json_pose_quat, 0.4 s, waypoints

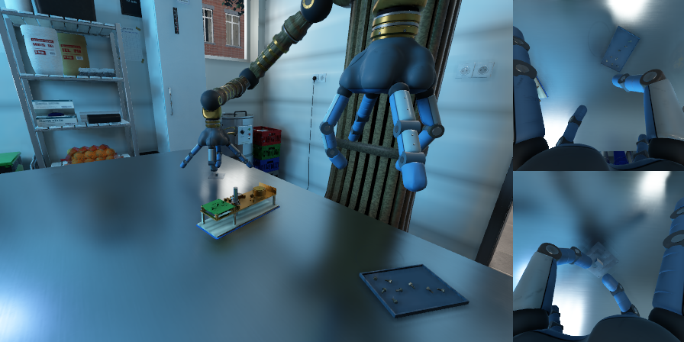R 506 -354 32, -3 2 -100, 64 77 0, 33, tips 0 -29 164, 146 0 158, 0 23 163, -145 0 158. L 559 327 239, 0 0 -100, -70 71 0, 77, tips 0 48 178, 145 0 159, 0 -49 179, -146 0 158. Base. Camera 945 519 345, -57 -76 -32, -80 60 1
{"right": {"position": [0.506, -0.354, 0.032], "rotation": [0.016, -0.342, -0.939, -0.005], "gripper": 0.033, "thumb": [0.000, -0.029, 0.164], "index": [0.146, 0.000, 0.158], "middle": [0.000, 0.023, 0.163], "ring": [-0.145, 0.000, 0.158]}, "left": {"position": [0.559, 0.327, 0.239], "rotation": [0.000, -0.378, 0.926, 0.001], "gripper": 0.077, "thumb": [0.000, 0.048, 0.178], "index": [0.145, 0.000, 0.159], "middle": [0.000, -0.049, 0.179], "ring": [-0.146, 0.000, 0.158]}, "base": [0.000, 0.000, 0.000]}

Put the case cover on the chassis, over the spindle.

{"right": {"position": [0.506, -0.354, 0.027], "gripper": 0.028, "thumb": [0.000, -0.024, 0.163], "index": [0.145, 0.000, 0.158], "middle": [0.000, 0.023, 0.162]}, "left": {"index": [0.146, 0.000, 0.158], "ring": [-0.146, 0.000, 0.157]}, "base": [0.000, 0.000, -0.001]}
